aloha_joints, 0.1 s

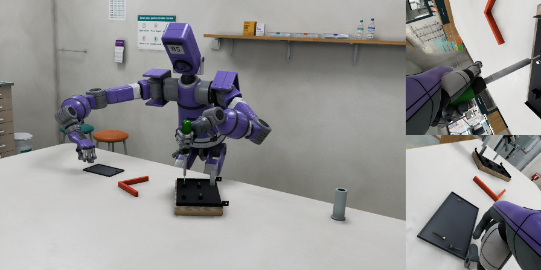R joints 112 46 -83 60 118 -69 -71, 614 -256 794, 0 0 -100, 24 97 0, 4, tips 17 33 106, 18 60 108, 6 43 74, -10 40 66. L joints 87 45 -41 95 43 -42 -60, 729 236 948, 88 34 -33, -32 94 10, 0, tips 66 -95 79, 21 -31 72, 5 -28 60, -10 -25 54. Torso joints 303. Base. Camera 2004 725 1324, -92 -31 -23, -33 94 4
[1.524, 0.790, -0.719, 1.658, 0.744, -0.741, -1.054, 0.00, 0.066, -0.095, 0.079, 0.021, -0.031, 0.072, 0.005, -0.028, 0.060, -0.010, -0.025, 0.054, 1.954, 0.807, -1.446, 1.042, 2.067, -1.211, -1.246, 0.04, 0.017, 0.033, 0.106, 0.018, 0.060, 0.108, 0.006, 0.043, 0.074, -0.010, 0.040, 0.066, 0.303, 0.000, 0.000, 0.000]

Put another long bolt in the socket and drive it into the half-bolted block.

[1.517, 0.796, -0.717, 1.666, 0.745, -0.742, -1.050, 0.00, 0.065, -0.095, 0.080, 0.022, -0.031, 0.066, 0.005, -0.032, 0.059, -0.011, -0.029, 0.051, 1.954, 0.808, -1.446, 1.042, 2.067, -1.211, -1.246, 0.04, 0.017, 0.033, 0.106, 0.018, 0.060, 0.108, 0.006, 0.044, 0.074, -0.010, 0.040, 0.066, 0.303, 0.000, 0.000, 0.000]
